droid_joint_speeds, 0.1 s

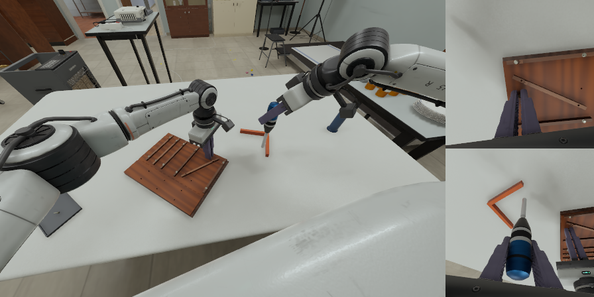R joints 97 83 -87 129 -99 68 -151, 462 -299 187, 52 18 -84, -33 94 0, 37. L joints 83 -11 -93 53 85 -85 107, 496 -98 31, 0 0 -100, -68 73 0, 6. Torso joints 292. Base. Head -20 50. Camera 143 -27 496, 60 -22 -77, -34 -94 0

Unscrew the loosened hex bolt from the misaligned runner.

[0.00, 0.00, 0.00, 0.00, 0.00, 0.01, 0.00, 0.79, -0.06, 0.03, 0.11, 0.09, -0.17, -0.05, 2.13, 1.00, -0.001, 0.000, 0.000, 0.00, 0.00, 0.00]
